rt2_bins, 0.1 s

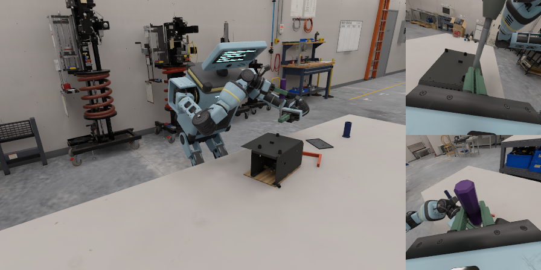R 518 94 375, 53 76 -37, 82 -58 -1, 28. L 511 97 225, 17 -98 -14, -99 -17 1, 2. Base. Camera 1352 -924 624, -79 50 -35, 54 84 -4

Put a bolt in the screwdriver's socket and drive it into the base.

0 128 128 128 128 128 128 255 128 128 128 128 128 128 247 128 128 128
